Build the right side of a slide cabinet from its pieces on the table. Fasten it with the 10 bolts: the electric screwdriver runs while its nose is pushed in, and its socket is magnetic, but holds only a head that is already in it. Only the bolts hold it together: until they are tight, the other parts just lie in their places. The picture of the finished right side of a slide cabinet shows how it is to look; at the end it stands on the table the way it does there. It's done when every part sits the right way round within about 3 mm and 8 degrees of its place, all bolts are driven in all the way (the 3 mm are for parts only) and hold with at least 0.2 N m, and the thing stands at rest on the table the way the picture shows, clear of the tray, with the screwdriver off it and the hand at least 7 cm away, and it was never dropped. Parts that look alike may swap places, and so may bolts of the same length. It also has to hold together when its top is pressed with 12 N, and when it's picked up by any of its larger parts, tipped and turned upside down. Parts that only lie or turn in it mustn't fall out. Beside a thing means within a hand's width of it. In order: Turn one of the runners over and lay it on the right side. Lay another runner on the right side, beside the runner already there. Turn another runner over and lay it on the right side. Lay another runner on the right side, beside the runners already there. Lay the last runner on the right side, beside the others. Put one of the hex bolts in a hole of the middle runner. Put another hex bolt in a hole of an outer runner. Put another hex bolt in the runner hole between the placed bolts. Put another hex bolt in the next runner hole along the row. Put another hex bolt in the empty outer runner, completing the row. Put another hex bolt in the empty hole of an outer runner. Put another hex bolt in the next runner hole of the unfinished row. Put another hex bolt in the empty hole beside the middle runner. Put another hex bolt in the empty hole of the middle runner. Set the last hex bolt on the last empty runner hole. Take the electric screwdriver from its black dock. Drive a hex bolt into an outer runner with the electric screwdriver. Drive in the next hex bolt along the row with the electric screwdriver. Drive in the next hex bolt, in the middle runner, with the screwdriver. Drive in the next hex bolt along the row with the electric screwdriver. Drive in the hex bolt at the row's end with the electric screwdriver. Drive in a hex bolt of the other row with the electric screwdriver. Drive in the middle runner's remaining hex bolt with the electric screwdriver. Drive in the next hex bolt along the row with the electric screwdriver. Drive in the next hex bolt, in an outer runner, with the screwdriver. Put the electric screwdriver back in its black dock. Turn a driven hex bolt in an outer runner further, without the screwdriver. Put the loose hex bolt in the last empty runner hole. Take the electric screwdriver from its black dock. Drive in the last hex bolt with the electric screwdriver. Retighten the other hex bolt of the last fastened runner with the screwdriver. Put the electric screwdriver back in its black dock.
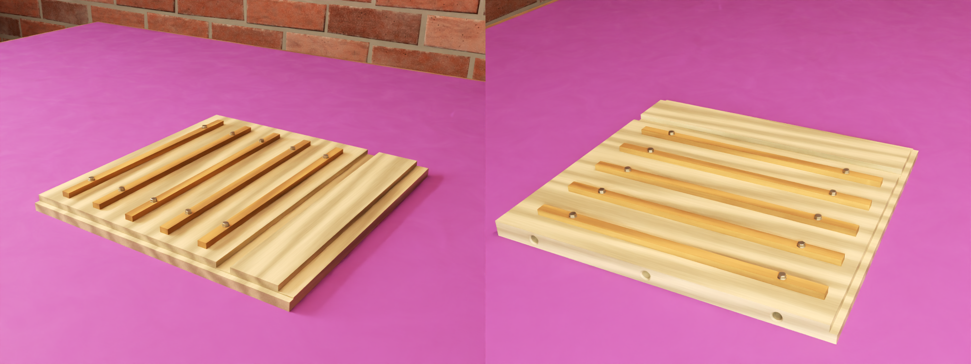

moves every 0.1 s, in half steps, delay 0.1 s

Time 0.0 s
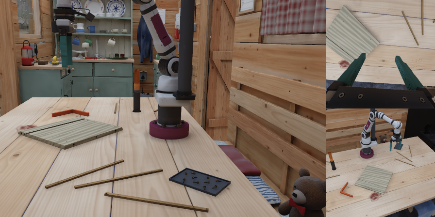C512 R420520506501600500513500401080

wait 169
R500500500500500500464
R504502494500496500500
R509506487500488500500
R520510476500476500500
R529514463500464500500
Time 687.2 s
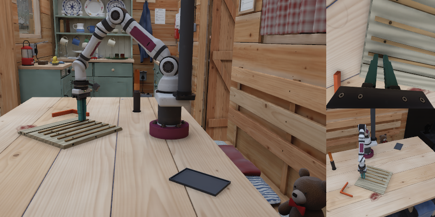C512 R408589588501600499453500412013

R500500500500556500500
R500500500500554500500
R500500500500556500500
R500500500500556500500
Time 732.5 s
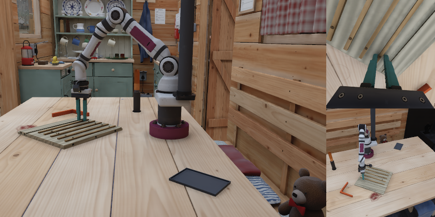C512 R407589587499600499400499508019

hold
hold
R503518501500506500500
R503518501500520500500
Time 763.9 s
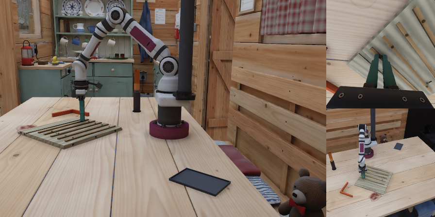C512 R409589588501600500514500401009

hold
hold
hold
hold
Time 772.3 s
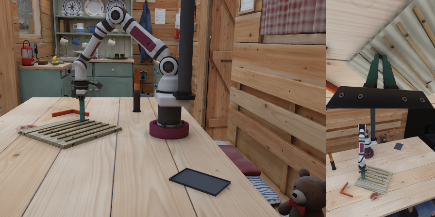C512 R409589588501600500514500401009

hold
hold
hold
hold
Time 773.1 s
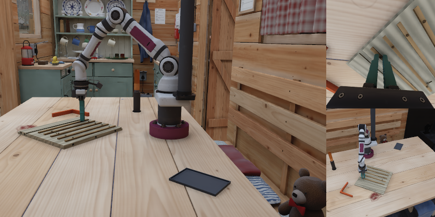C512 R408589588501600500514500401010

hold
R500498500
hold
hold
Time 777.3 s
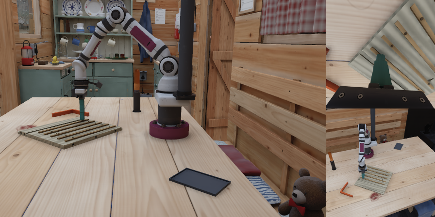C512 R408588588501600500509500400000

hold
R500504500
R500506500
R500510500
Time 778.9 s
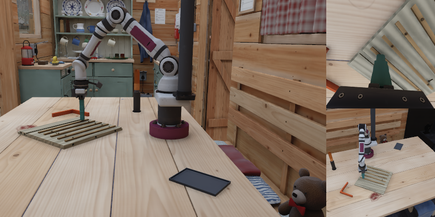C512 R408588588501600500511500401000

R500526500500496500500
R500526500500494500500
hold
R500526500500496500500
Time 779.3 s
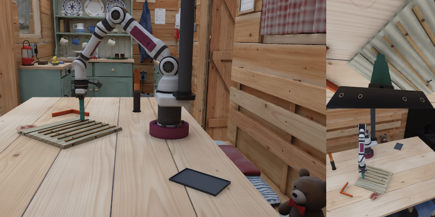C512 R408588588501600500514500401000

R500526500500496500500
R500526500500496500500
R500526500501496502500
R500526500501494502500
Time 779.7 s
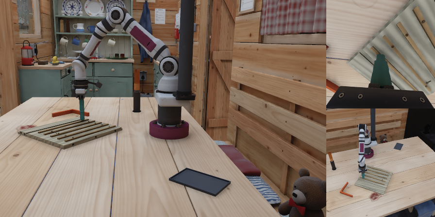C512 R408588588501600500515500401000

hold
R500526500500496500500
R500526500500496500500
R500526500500496500500
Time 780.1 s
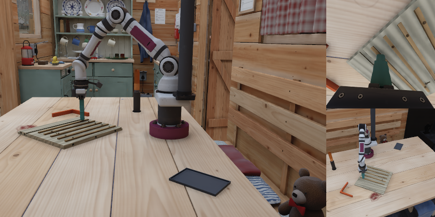C512 R408588588500600501517501402000

R500526500500496500500
R500526500500496500500
R500528500500494500500
hold
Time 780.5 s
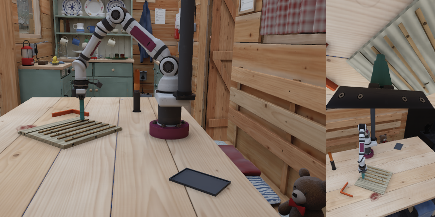C512 R408588588501600501519501402000

R500500500500500500514
R500500500500500500505
hold
hold
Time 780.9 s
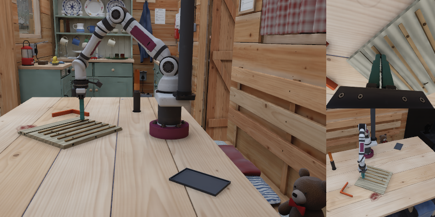C512 R408588588501600501521501402010

hold
hold
hold
R500498500500500500497
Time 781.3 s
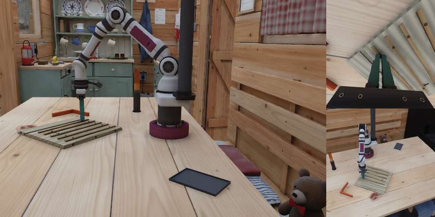C512 R408589588501600501521501402005

hold
hold
R500498500500500500504
hold
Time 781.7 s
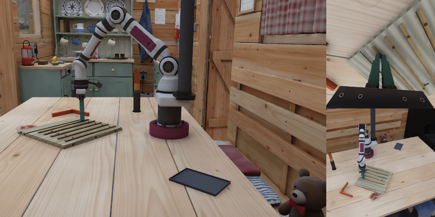C512 R408589588501600501521501402005

hold
hold
hold
hold
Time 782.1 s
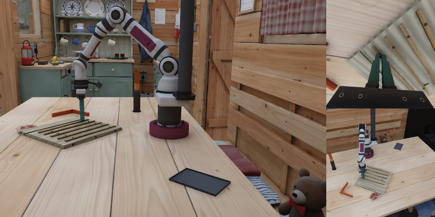C512 R408589588501600501521501402005

hold
hold
hold
hold
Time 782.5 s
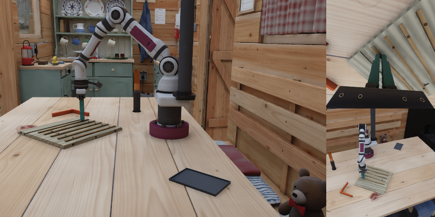C512 R408589588501600501521501402005

hold
hold
hold
hold
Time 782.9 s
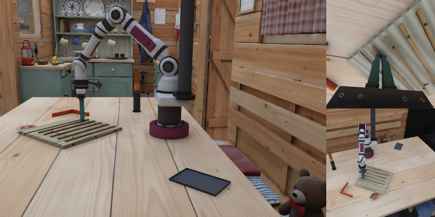C512 R408589588501600501521501402005

hold
hold
hold
hold
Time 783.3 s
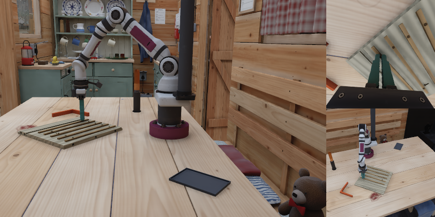C512 R408589588501600501521501402005

hold
hold
hold
hold
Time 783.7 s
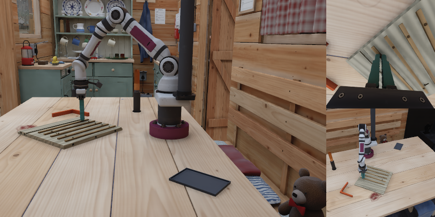C512 R408589588501600501521501402005

hold
hold
hold
hold
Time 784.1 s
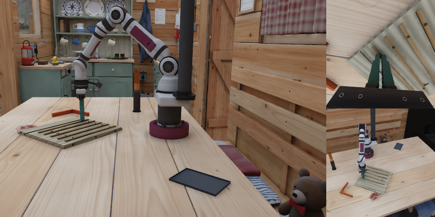C512 R408589588501600501521501402005

hold
hold
hold
hold
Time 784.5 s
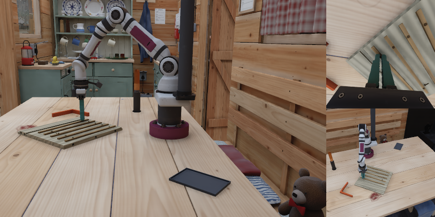C512 R408588588501600501521501402005

R500500500
hold
hold
hold
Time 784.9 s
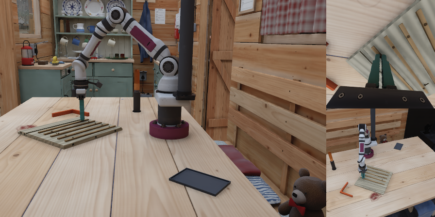C512 R408588588501600501521501402005

hold
hold
hold
hold
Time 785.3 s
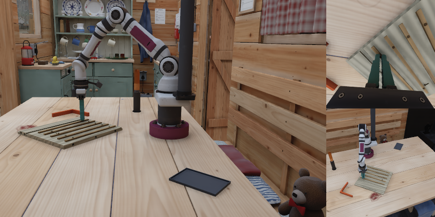C512 R408588588501600501521501402005

hold
hold
hold
hold
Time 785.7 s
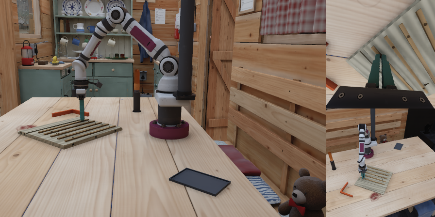C512 R408588588501600501521501402005

R500500500500500500514
R500500500500500500507
hold
hold
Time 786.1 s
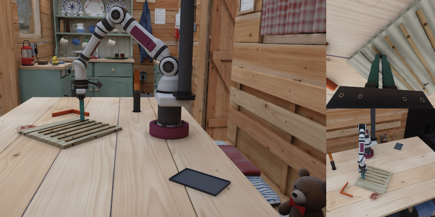C512 R408589588501600501521501402019

hold
hold
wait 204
R500500500500512500503
R500500500500544500500
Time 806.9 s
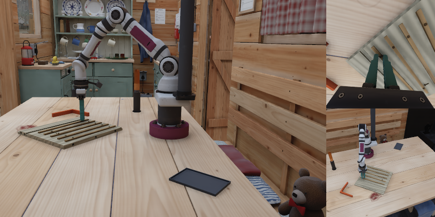C512 R408589588501600501518501402012

R500500500500572500500
R500500500498584501495
R500500500498586501500
R500500500500586500500
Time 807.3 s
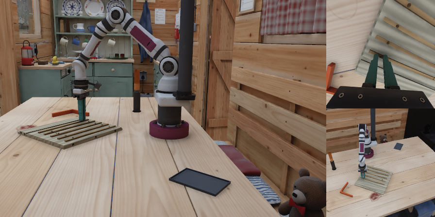C512 R408589588501600500470500405010

R500500500500588500500
R500500500500588500500
R500500500498586501500
R500500500498586501500
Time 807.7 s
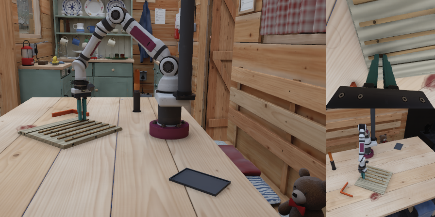C512 R408589587501600500415501447010

R500500500500586500500
R500500500500586500500
R499500498500586500500
R500500500500586500500
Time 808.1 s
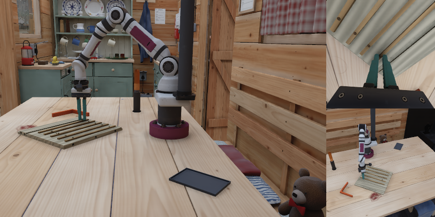C512 R408589587501600499400501498010

R500500500500572500500
R500500500501542502500
hold
R502500499
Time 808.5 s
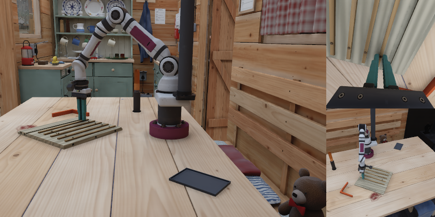C512 R408589587500600500408500539010

hold
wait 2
R500500500500500500490
hold
hold
